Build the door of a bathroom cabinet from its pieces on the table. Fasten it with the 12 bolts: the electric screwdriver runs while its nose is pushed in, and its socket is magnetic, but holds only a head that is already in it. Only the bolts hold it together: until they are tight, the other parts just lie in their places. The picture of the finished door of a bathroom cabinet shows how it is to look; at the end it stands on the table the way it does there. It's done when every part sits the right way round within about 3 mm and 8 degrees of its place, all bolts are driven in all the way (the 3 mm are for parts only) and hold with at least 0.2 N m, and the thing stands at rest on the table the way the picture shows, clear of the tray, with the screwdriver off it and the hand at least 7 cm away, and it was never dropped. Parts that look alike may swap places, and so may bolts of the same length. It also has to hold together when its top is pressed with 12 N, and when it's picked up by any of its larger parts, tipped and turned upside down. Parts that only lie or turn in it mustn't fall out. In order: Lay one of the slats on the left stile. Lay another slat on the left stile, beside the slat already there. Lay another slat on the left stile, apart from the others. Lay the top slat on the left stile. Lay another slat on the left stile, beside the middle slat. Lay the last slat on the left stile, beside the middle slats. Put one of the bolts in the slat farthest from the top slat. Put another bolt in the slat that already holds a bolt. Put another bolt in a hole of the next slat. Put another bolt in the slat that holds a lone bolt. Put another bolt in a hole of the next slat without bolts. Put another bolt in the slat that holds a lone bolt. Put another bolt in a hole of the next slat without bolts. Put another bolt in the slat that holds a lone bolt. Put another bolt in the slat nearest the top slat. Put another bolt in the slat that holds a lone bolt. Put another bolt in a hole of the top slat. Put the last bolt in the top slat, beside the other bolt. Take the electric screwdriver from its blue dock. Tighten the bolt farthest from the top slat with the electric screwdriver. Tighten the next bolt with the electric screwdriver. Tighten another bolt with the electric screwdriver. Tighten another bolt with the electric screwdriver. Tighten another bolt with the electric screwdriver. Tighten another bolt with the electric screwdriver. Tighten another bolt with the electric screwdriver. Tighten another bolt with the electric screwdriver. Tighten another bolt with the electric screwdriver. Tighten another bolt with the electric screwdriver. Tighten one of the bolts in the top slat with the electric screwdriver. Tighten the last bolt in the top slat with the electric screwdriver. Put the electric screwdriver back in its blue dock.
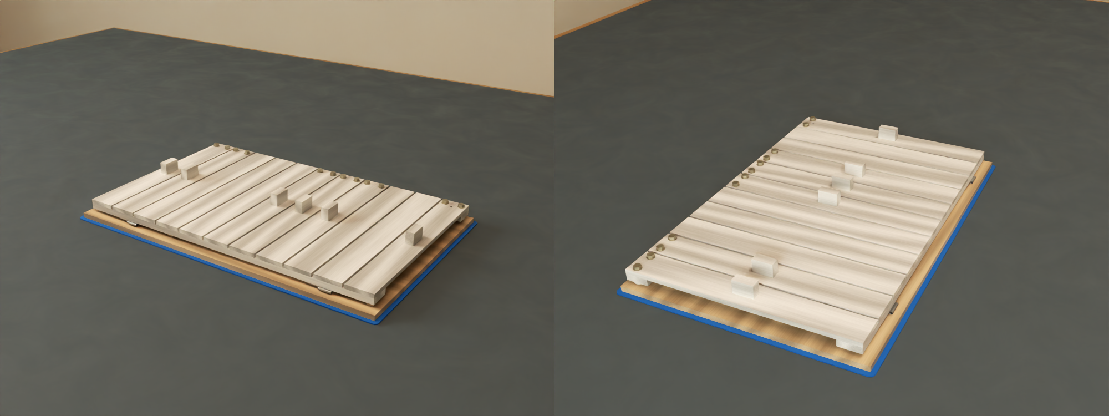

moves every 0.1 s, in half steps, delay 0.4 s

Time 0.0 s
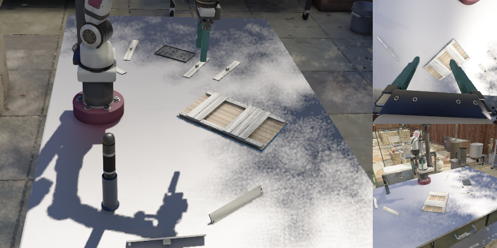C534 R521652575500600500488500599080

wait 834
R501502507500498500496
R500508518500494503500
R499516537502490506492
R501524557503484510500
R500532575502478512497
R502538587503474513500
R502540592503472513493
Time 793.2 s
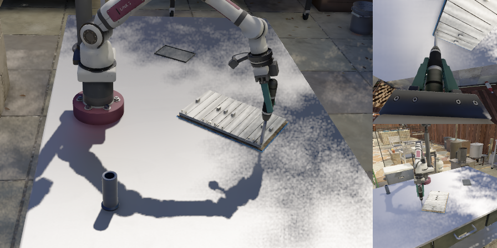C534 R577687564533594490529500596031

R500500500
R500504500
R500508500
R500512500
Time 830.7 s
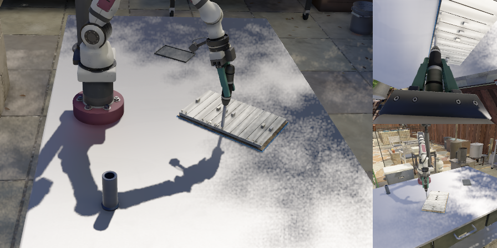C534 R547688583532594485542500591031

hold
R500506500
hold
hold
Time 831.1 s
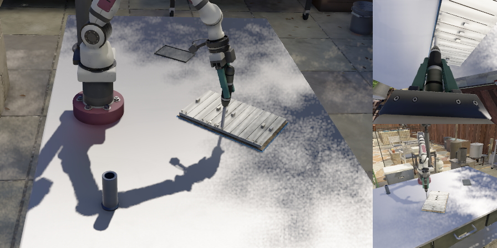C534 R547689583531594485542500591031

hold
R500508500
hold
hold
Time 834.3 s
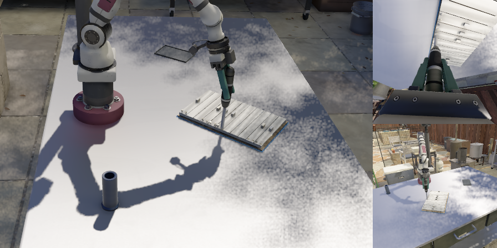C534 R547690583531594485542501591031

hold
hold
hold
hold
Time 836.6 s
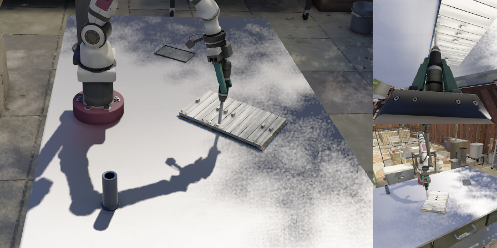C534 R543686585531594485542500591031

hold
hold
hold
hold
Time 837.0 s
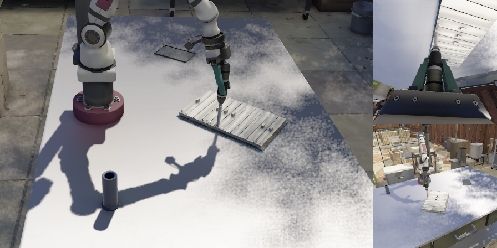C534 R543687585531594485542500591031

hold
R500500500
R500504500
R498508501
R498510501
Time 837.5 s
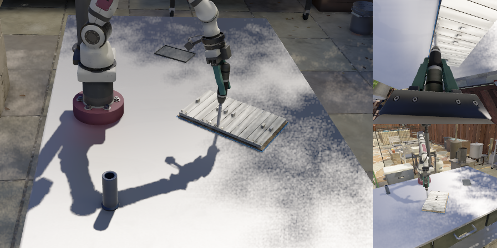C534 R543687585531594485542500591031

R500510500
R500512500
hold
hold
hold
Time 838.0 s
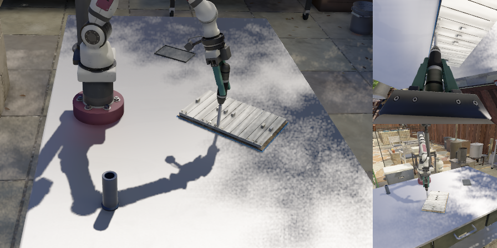C534 R543688585531594485542501591031

R500508500
hold
hold
hold
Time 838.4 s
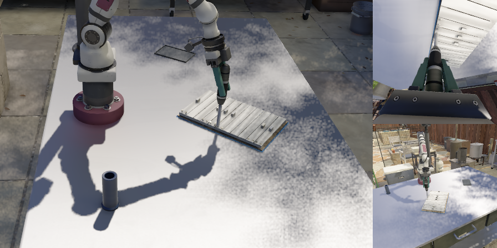C534 R543689585531594485542501591031

hold
hold
hold
R500508500
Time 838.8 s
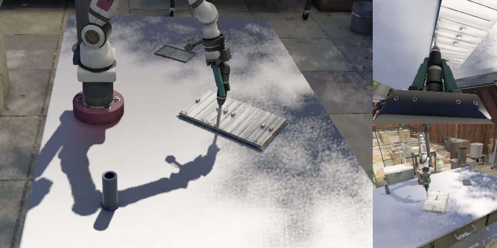C534 R543689585531594485542501591031

hold
hold
hold
hold
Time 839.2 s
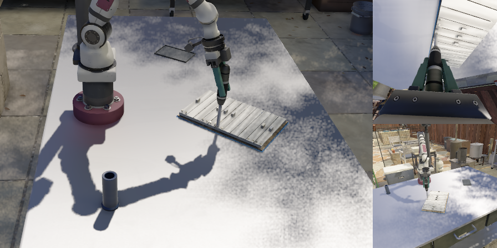C534 R543689585531594485542501591031

hold
hold
hold
hold
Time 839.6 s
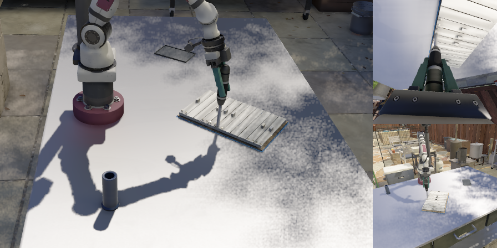C534 R543689585531594485542501591031

hold
hold
hold
R500508500
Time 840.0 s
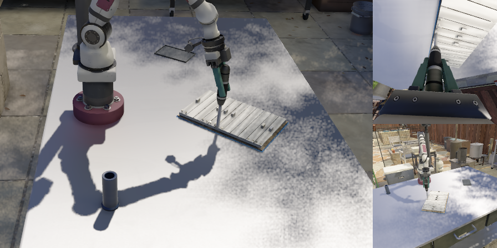C534 R543689585531594485542501591031

hold
hold
hold
hold
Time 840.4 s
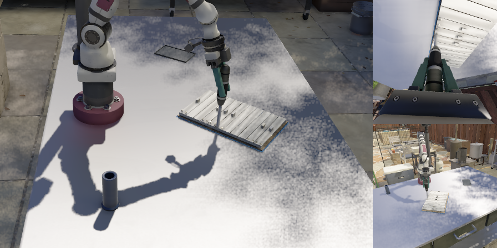C534 R543689585531594485542501591031

hold
hold
hold
hold
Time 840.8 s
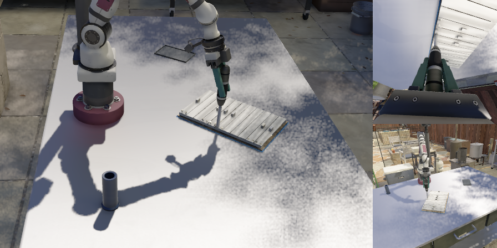C534 R543689585531594485542501591031

hold
R500506500
hold
hold
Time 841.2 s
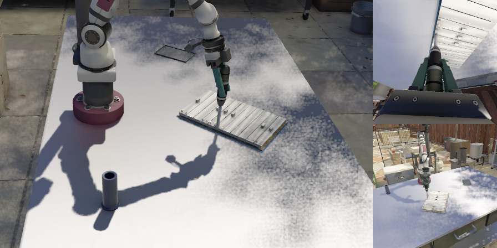C534 R543689585531594485542501591031

hold
hold
hold
hold
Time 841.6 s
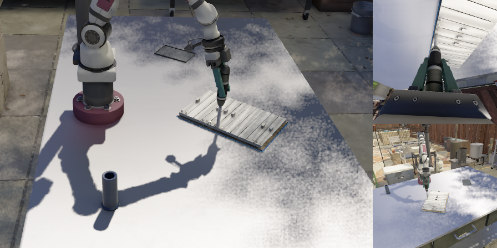C534 R543690585531594485542501591031

hold
hold
hold
hold
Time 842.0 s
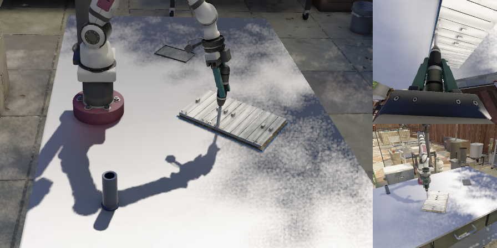C534 R543690585531594485541501591031

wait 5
R500498500
R500488500
R497480503
R494474505
R491484508
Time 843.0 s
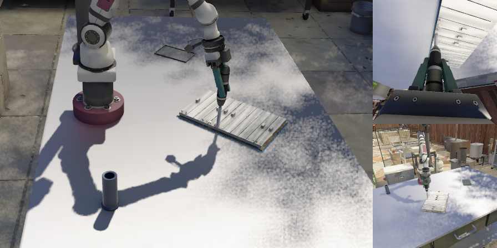C534 R543689585531594485542501591031

R488498507
R491506505
R496508501
R498506501
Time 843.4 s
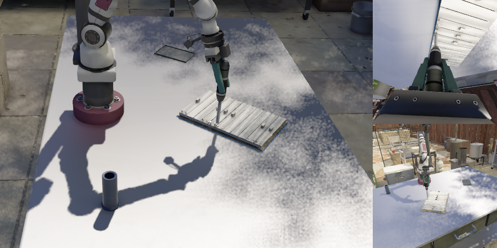C534 R542685586531594485542500591031

hold
hold
hold
hold
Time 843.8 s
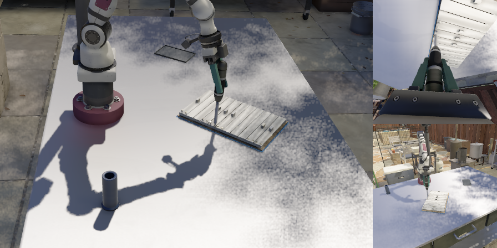C534 R541687587531594485542500591031

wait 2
R500500500
R499502498
R497506500
R497508500
R498508501
R500508500
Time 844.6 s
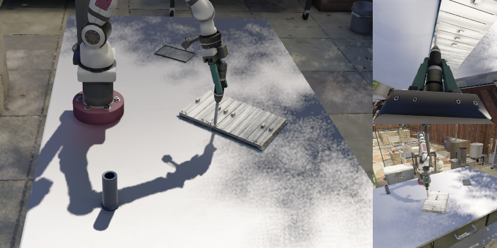C534 R541688587531594485542500591031

R499508498
R499508498
hold
hold
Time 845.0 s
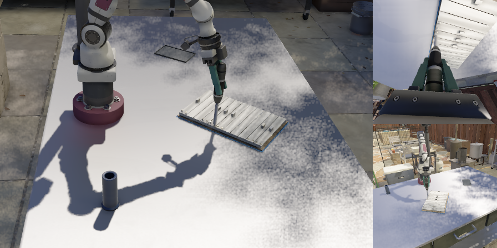C534 R541688587531594485542500591031

R500508500
hold
hold
hold
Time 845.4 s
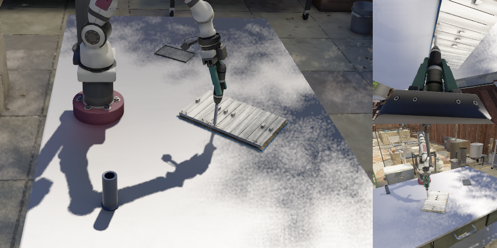C534 R541689587531594485542500591031

hold
hold
hold
hold
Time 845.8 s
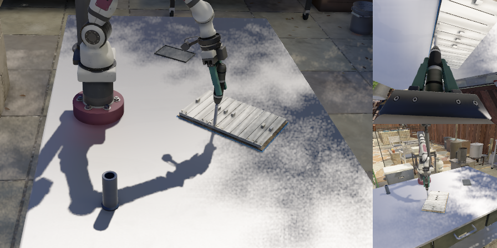C534 R541689587531594485542500591031

hold
hold
hold
hold
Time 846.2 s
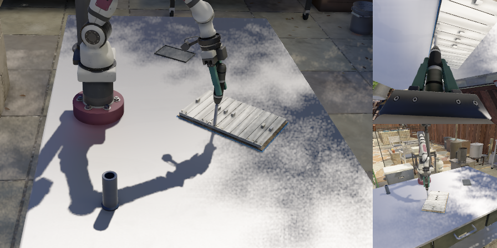C534 R541689587531594485542500591031

R500508500
hold
hold
hold
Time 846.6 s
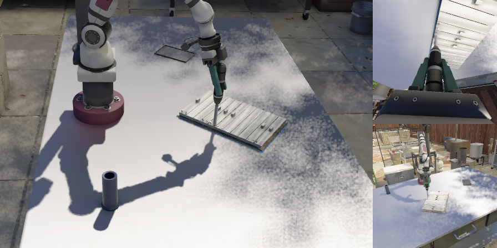C534 R541689587531594485542500591031

R499506498
hold
hold
hold
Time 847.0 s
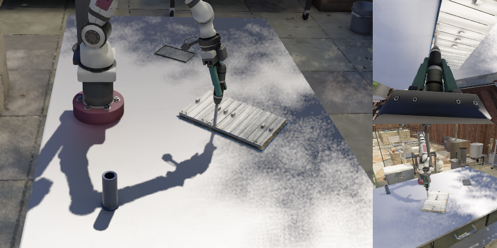C534 R541689587531594485542500591031

hold
R500508500
hold
hold
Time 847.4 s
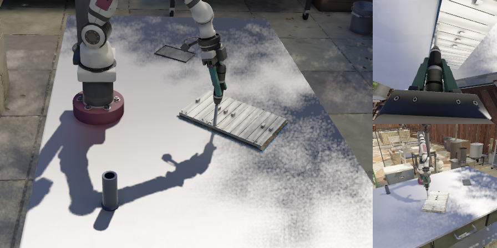C534 R541689587532594485542500591031

hold
hold
hold
hold
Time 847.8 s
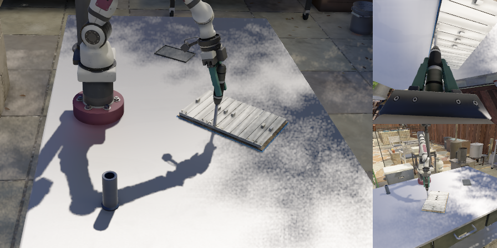C534 R541690587531594485542500591031

hold
hold
hold
hold
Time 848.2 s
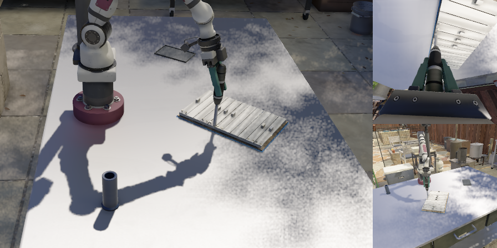C534 R541690587531594485542500591031

hold
hold
hold
hold
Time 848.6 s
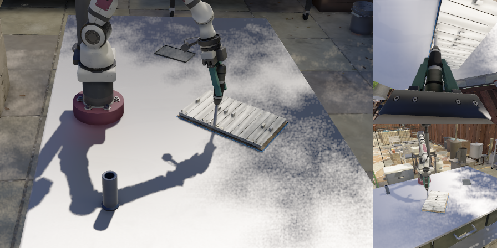C534 R541690587531594485542500591031

R499506498
hold
hold
hold
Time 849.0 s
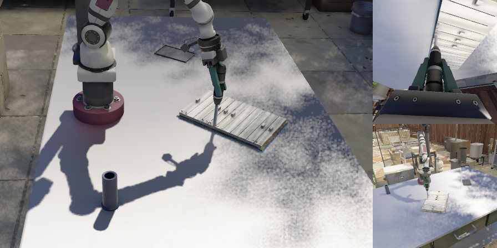C534 R541690587532594485542500591031

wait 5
R500500500
R498492501
R498484501
R498476501
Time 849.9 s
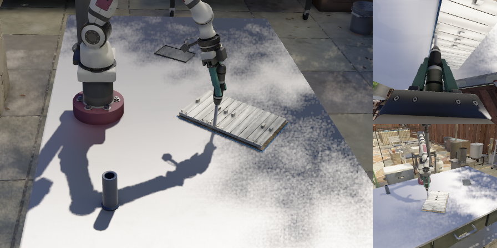C534 R541690587532594485542500591031

R494478505
R485488510
R485498510
R488504507
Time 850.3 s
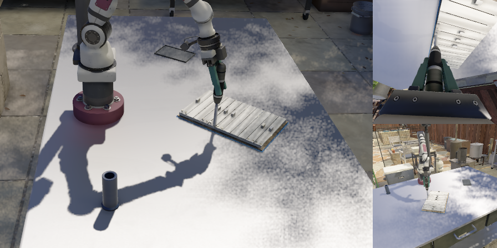C534 R540687587531594485542500591031

R493508504
R497508503
hold
hold
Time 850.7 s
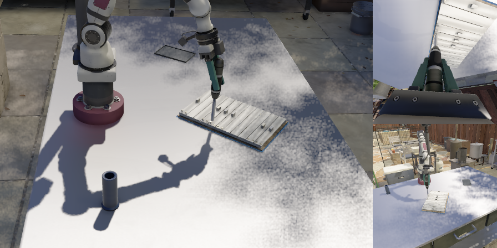C534 R538686589531594485542500591031

hold
hold
hold
hold
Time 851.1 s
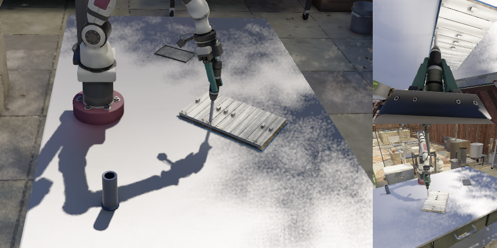C534 R537687589531594485542500591031

hold
R500500500
R500504500
R500508500
R500510500
R500512500
hold
R499510498
hold
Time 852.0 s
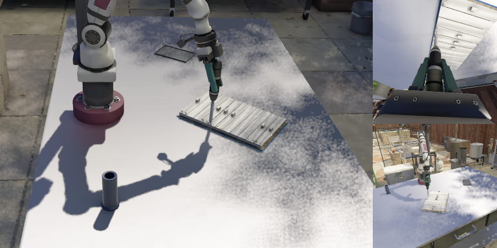C534 R537688589532594485542501591031

hold
hold
hold
hold
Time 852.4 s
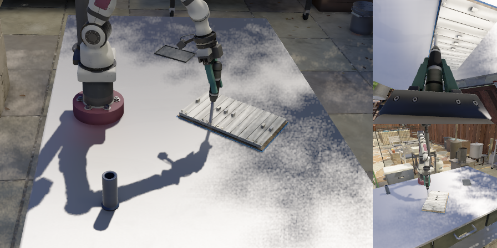C534 R537689589531594485542500591031

hold
hold
hold
hold
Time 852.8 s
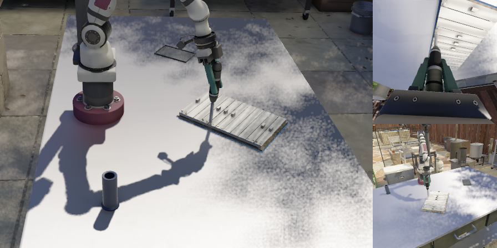C534 R537689589531594485542500591031

hold
hold
R499506498
hold
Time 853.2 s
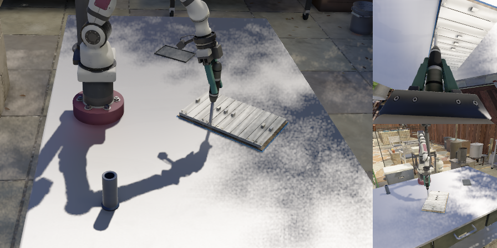C534 R537689589531594485542500591031

R500506500
hold
hold
R499506498
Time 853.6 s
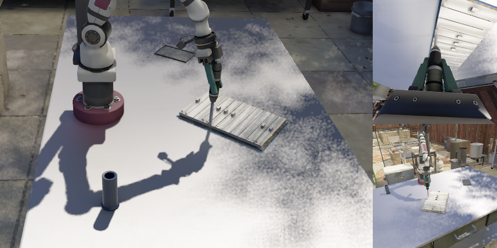C534 R537689589531594486542500591031

hold
R500506500
hold
hold
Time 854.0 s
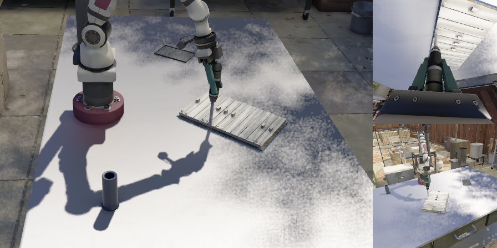C534 R537689589531594485542500591031

R499506498
hold
hold
R500506500
